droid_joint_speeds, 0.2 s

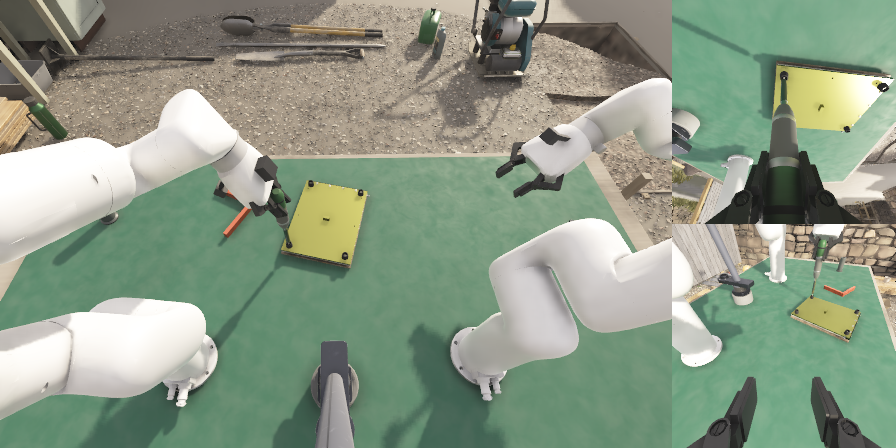R joints -87 28 59 110 16 100 -136, 400 -420 220, -31 80 -51, 93 36 0, 55. L joints 6 -29 15 149 40 60 81, 345 119 217, -6 -46 -89, 99 -13 0, 30. Camera -90 -1 795, 55 -1 -84, -2 -100 0

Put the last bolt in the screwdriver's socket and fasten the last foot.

[0.00, 0.00, 0.00, 0.00, 0.00, 0.00, 0.00, 0.38, 0.00, 0.02, 0.01, 0.02, 0.02, -0.04, -0.02, 1.00]
